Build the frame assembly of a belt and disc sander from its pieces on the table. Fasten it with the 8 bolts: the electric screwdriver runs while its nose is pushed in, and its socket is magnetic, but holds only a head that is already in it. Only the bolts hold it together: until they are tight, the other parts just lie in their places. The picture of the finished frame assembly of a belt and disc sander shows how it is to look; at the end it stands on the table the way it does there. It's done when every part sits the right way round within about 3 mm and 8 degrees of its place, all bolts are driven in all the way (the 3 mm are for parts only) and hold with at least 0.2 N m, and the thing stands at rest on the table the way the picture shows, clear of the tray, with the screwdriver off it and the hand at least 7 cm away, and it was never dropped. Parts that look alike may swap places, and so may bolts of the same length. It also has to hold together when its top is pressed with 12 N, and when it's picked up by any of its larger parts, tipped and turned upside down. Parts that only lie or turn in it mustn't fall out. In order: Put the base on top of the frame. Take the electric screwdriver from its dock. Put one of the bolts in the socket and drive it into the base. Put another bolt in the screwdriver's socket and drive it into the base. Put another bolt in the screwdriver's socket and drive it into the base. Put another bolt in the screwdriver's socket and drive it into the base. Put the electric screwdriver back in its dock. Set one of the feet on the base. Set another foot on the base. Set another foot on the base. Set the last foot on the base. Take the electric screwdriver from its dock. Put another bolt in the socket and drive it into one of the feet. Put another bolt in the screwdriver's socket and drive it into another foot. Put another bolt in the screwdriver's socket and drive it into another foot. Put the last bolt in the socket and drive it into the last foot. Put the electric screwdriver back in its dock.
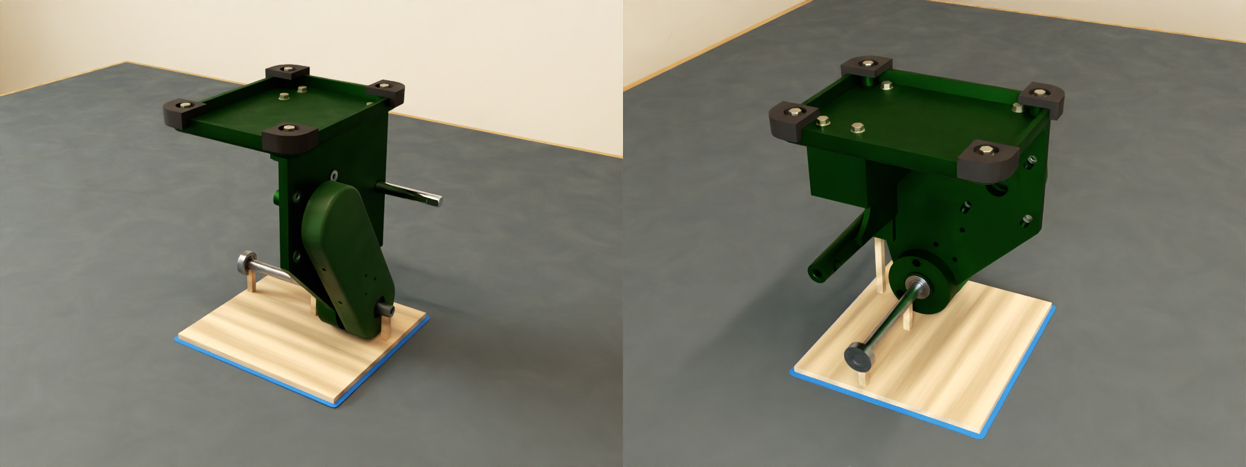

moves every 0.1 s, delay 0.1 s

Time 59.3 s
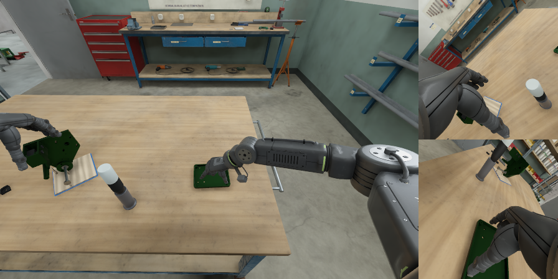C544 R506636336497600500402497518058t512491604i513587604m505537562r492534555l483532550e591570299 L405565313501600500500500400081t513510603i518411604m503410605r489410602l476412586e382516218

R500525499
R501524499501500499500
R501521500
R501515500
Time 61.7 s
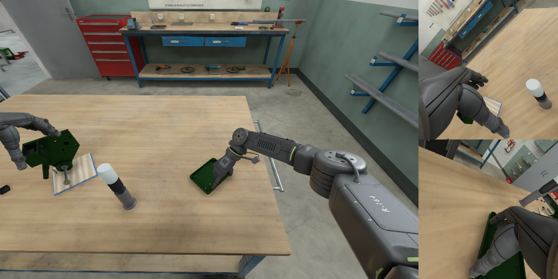C544 R515645342498600499419497442058t509491603i515587605m505537562r492534555l482532550e575577303 L405565313501600500500500400081t513510603i518411604m503410605r489410602l476412586e383516218

R500473497i501500500
R500473498t504500501i498501500
R501481499t505499501i497501500
R501489499
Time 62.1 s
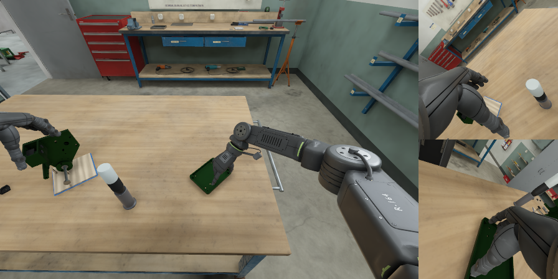C544 R515637342498600499417498444058t510491604i514588605m505537562r492534555l482532550e578573303 L405565313501600500500500400081t513510603i518411604m503410605r489410602l476412586e382516218

hold
Rt501500500
hold
hold
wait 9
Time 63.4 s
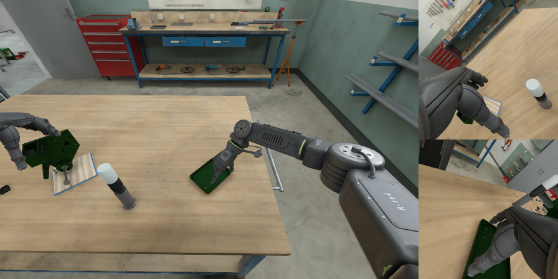C544 R515636342498600499417497444058t512491604i513587604m505537562r492534555l482532550e578573303 L405565313501600500500500400081t513510603i518411604m503410605r489410602l476412586e382516218

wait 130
Li499500500m500507500r500502500
Li497500500m500525495r500521501l501508504
Li496500500m501545478r501546487l503534504
Li496500500m502544461r502551465l506553486
Lm501527463r502534454l505545465
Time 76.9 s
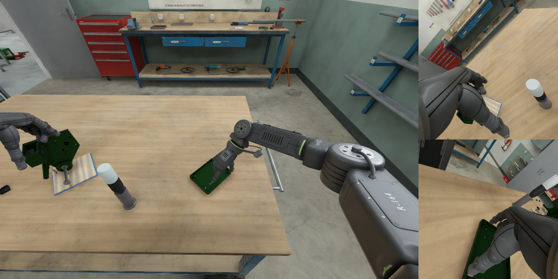C544 R515636342498600499417497444058t512491604i513587604m505537562r492534555l482532550e578573303 L405565313501600500500500400065t513510603i514411604m504454585r490454590l479446590e382516218

Lm501509479l503523463
Lr501502488l500503478
Lm500501498r500500498l500500493
Lr500500498l501500498
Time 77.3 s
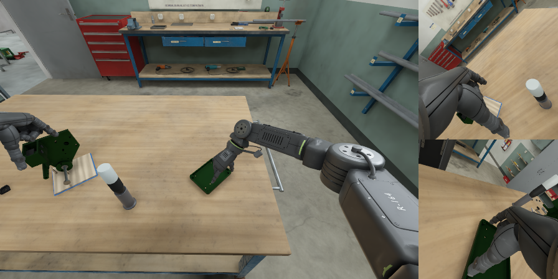C544 R515636342498600499417497444058t512491604i513587604m505537562r492534555l482532550e578573303 L405565313501600500500500400060t513511603i513412604m505463564r492466558l482468553e382516218

Lt500495501i500505501m500500498l501500497
Lt500491500i500510496l500499497
Lt500489496i500512492
Lt500487489i500509489
Lt500488487i500509488
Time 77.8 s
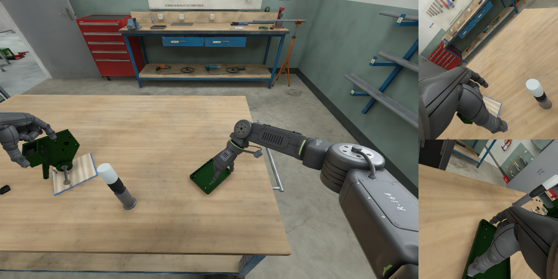C544 R515636342498600499417497444058t512491604i513587604m505537562r492534555l482532550e578573303 L405565313501600500500500400043t513500602i513426600m505463562r492466556l482467550e382516218

Lt500489490i500510493
Lt501489495i501511496
Lt501490498i501510499
Lt501489499i500505500
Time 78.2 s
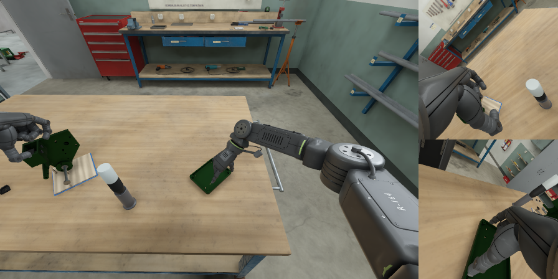C544 R515636342498600499417497444058t512491604i513587604m505537562r492534555l482532550e578573303 L405565313501600500500500400023t513486591i514437591m505463562r492466556l482467550e382516218

Lt501492500i501505500
Lt500497500i500501500
Lt500502499i501506498m500500499r500500499l500500499
Lt500492496i502515494m500500497r500500498l500500498
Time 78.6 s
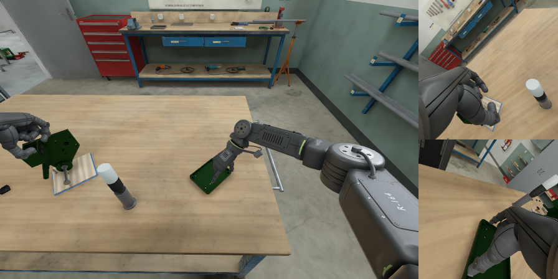C544 R515636342498600499417497444058t512491604i513587604m505537562r492534555l482532550e578573303 L405565313501600500500500400012t514477590i514443591m505463562r492466556l482467550e382516218

Lt502482492i505522488r500500497l501500498
Lt502480491i504519489m500500497l501500498
Lt500505503i498490506m500500502r500500502l500500501
Lr500500502
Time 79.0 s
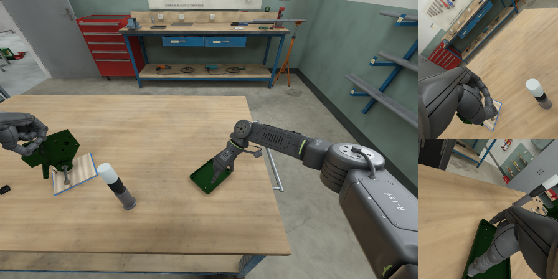C544 R515636342498600499417497444058t512491604i513587604m505537562r492534555l482532550e578573303 L405565313501600500500500400000t515467586i517458585m505463559r492466553l482467548e382516218

Lm500501503
Li499494502m500500502r500500501l500500501
Lm500500501
hold
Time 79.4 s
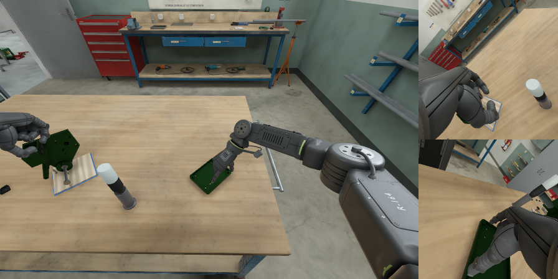C544 R515636342498600499417497444058t512491604i513587604m505537562r492534555l482532550e578573303 L405565313501600500500500400009t514476590i515445592m505464562r492466555l482467550e382516218

hold
hold
hold
hold
Rt501499500i500501500
Ri500502500
Rt500498500
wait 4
Rt500502501i500498501
Rt500508501i499493499
Rt500510498i499488493
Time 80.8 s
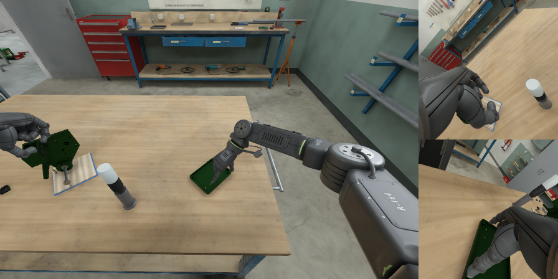C544 R515636342498600499417497444056t513492604i513584605m505537562r492534555l482532550e578573303 L405565313501600500500500400009t514476590i515445592m505464562r492466555l482467550e382516218

Rt500512493i500488489
Rt500512487i500489487
Rt500511488i501490492
Rt500512492i501490496
